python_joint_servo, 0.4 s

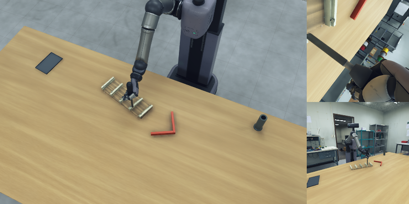R joints 131 -2 2 97 -4 35 -76, 668 -144 144, 76 -52 -40, 54 84 -6, 0, tips 13 39 101, 20 39 104, 4 32 98, -9 33 66. Torso joints 683. Base. Camera 1404 405 1552, -47 -24 -85, -44 90 -1
arm.servo_j([2.294, -0.044, 0.037, 1.698, -0.062, 0.617, -1.328])
arm.gripper.move(0.000)
arm.move_thumb(0.013, 0.039, 0.101)
arm.move_index(0.020, 0.039, 0.104)
arm.move_middle(0.004, 0.032, 0.098)
arm.move_ring(-0.009, 0.033, 0.066)
torso.move(0.683)
base.move(0.000, 0.000, 0.000)

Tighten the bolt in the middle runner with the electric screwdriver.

arm.servo_j([2.292, -0.037, 0.037, 1.702, -0.068, 0.620, -1.326])
arm.move_thumb(0.012, 0.057, 0.092)
arm.move_index(0.013, 0.020, 0.093)
arm.move_middle(0.003, 0.028, 0.096)
arm.move_ring(-0.009, 0.034, 0.055)
